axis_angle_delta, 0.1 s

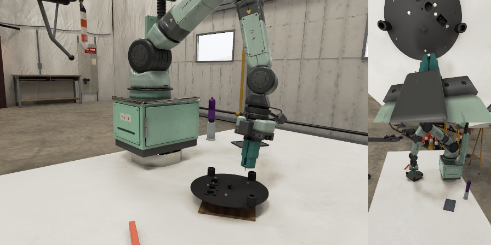R 400 19 849, -1 -16 -99, -100 10 0, 6. Camera 806 -572 1091, -74 65 -19, 66 75 2

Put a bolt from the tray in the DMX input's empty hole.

position: -0.5 -4.8 -0.4; rotation: -0.95 0.08 -0.30 6.7; gripper: 0.0
